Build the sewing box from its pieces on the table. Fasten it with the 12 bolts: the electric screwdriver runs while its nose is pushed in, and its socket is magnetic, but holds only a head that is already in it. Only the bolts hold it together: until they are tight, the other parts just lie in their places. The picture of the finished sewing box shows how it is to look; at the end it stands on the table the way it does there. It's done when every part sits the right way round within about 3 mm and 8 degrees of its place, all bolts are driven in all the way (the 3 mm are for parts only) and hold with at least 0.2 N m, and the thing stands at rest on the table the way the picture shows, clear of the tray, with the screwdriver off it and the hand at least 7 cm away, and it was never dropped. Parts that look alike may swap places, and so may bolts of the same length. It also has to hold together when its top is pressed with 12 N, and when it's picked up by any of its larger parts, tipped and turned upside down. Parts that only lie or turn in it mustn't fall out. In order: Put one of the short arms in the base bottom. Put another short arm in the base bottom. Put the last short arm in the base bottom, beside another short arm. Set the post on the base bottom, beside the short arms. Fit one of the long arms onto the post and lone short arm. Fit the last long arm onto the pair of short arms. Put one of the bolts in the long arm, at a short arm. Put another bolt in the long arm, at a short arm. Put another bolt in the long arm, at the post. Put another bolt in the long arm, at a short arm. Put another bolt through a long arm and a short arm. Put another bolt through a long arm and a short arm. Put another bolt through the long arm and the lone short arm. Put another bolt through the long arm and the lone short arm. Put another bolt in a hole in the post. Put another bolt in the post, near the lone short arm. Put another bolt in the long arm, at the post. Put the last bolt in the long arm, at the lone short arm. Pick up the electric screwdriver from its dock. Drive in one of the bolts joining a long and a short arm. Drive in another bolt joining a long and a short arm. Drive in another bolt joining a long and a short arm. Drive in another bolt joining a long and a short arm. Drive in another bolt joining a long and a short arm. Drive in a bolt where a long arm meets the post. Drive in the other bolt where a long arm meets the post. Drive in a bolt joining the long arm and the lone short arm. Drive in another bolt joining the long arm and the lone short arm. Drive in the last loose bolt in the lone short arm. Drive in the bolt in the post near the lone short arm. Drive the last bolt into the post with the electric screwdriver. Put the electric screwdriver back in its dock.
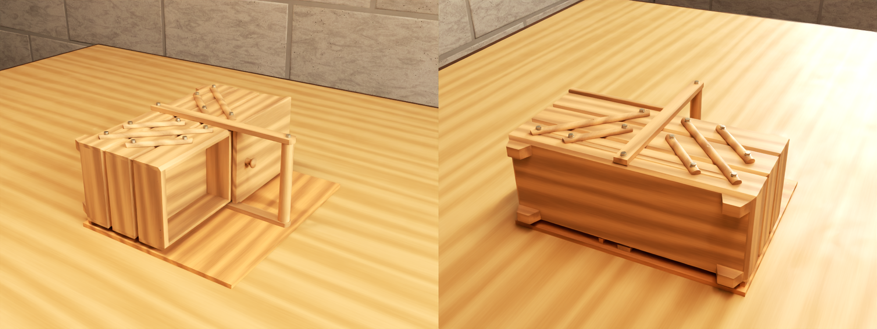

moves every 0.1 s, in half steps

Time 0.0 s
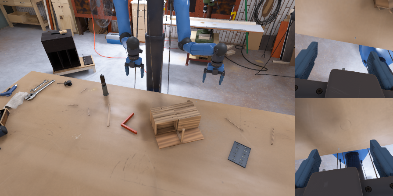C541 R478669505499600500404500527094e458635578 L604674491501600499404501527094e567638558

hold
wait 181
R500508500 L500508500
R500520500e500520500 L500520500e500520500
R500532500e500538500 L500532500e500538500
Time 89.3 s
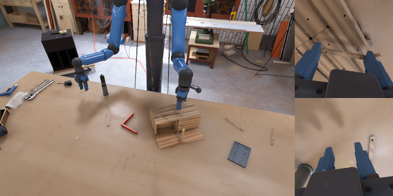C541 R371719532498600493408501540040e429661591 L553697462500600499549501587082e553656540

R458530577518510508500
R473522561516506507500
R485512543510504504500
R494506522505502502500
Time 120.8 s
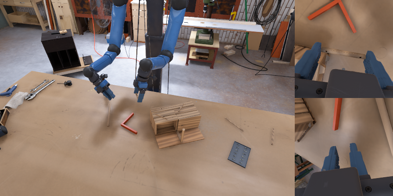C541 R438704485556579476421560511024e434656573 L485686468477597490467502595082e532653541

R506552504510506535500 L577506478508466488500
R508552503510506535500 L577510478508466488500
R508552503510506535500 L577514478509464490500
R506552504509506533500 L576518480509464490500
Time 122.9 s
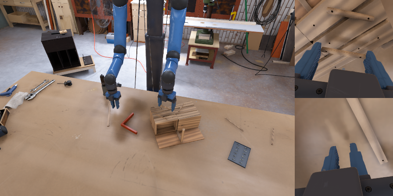C541 R440726486506599486403509524024e445657573 L528697456501600499415502553082e543651533

hold
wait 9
L500506500
L498520501
L498528501
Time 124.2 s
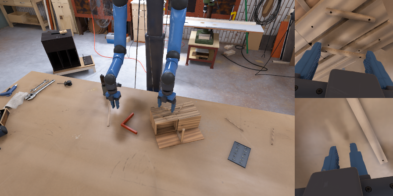C541 R440726486506599486403509524024e445657573 L528700456501600499415502553082e543651533

L498526501
L500518500
hold
hold
hold
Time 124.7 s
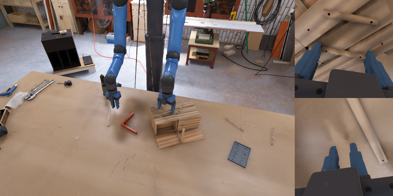C541 R440726486506599486403509524024e445657573 L528703455501600499415502553082e544651533

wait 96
L500500500500500500514
L500500500500500500508
hold
hold
L501498502
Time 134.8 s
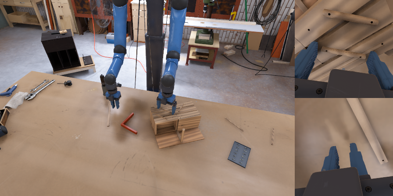C541 R440726486506599486403509524024e445657573 L528703455501600499415502553090e544651533

R495500498503496501500 L501486502
R490502496503492503500 L501472502
R484504491503488503500 L500468500
R479506491506482504500 L499472498
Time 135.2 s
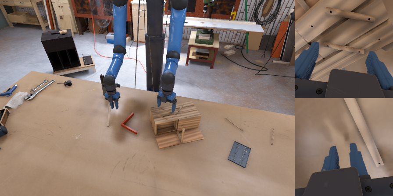C541 R438727485505599489402507518024e444656570 L528698456501600499415502553090e544651533

R474506489509478505500 L499484498
R471508488509478505500
R470508489509476505500
R470508490509476505500
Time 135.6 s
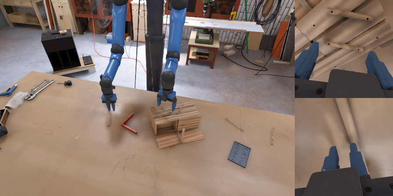C541 R432729483503600496400503501024e442650561 L528696455501600499415502553090e543651533

R475506491507480506500
R480508493504484505500
R488516496503490503500
R495520498
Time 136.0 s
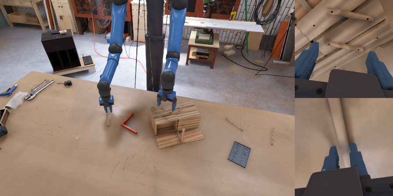C541 R427732481500600500401500489024e440645554 L528696455501600499415502553090e543651533

R498516501
R499510503
R500504500
hold
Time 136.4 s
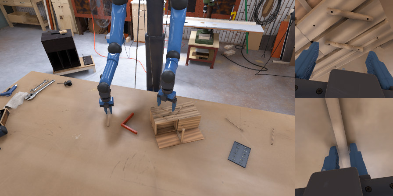C541 R427734481500600500401500489024e440644553 L528696455501600499415502553090e543651533

hold
R500500500500500500486
hold
hold
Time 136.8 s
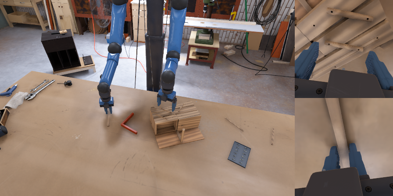C541 R427734481500600500401500489016e440644553 L528696455501600499415502553090e543651533

hold
hold
hold
R500500500500500500493
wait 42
L500498500
R500486500 L500486500
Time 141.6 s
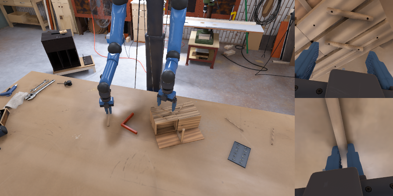C541 R427734481500600500401500489015e440644553 L528696455501600499415502553090e543651533

R500470500 L500472500
R504458500 L501466502
R510448498500498500500 L501466502
R519434494500494500500 L501478502
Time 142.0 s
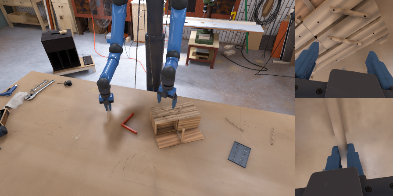C541 R429724481500600500401500488015e441647557 L528689455501600498415502553090e543650532

R529424491500492500500
R536418488502490499500
R540414486503490501500 L500500500
R539416484500490500500
